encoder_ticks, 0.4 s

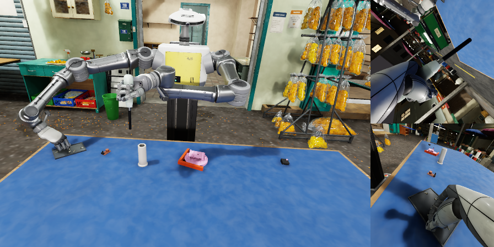R joints 49 74 -78 52 143 -78 -92, 478 -605 8, -30 7 -95, 35 94 -4, 0, tips 19 45 123, 20 56 123, 7 49 68, -11 46 61. L joints 74 22 -69 97 -1 -45 -15, 726 -182 396, 99 -9 -5, 9 99 13, 0, tips 19 -51 133, 17 -64 134, 7 -41 79, -10 -37 73. Torso joints 708. Base. Camera 1391 39 628, -90 -1 -43, -3 100 5
2602,2890,1161,2645,3677,1157,997,0,19,45,123,20,56,123,7,49,68,-11,46,61,2896,2303,1257,3150,2040,1531,1880,0,19,-51,133,17,-64,134,7,-41,79,-10,-37,73,708,0,0,2048

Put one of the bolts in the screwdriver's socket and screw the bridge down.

2604,2889,1162,2642,3676,1153,999,0,19,53,118,21,49,119,7,49,68,-11,46,61,2897,2304,1258,3151,2045,1529,1880,0,19,-53,132,17,-62,134,7,-43,75,-10,-41,66,709,0,0,2048
